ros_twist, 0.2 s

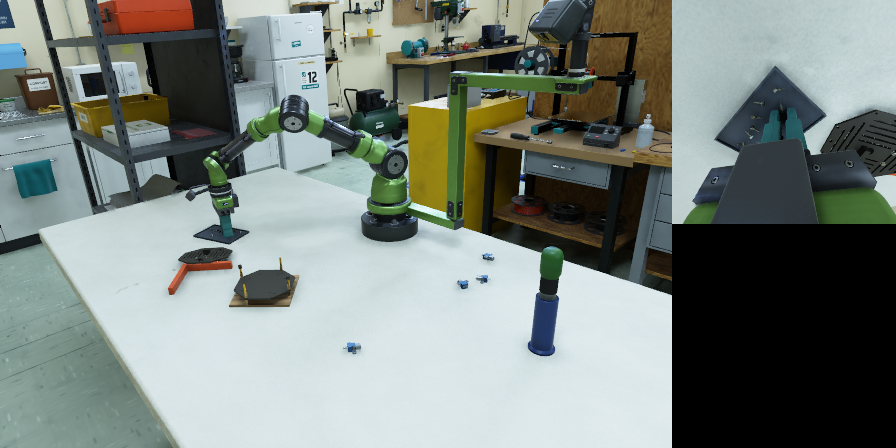R 374 -330 17, 0 0 -100, 27 96 0, 11. Camera 946 965 590, -56 -73 -38, -77 63 -6

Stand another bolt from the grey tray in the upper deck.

twist: {linear: {x: 0.000, y: 0.000, z: -0.006}, angular: {x: 0.00, y: 0.00, z: 0.00}}
gripper: {position: 0.011}
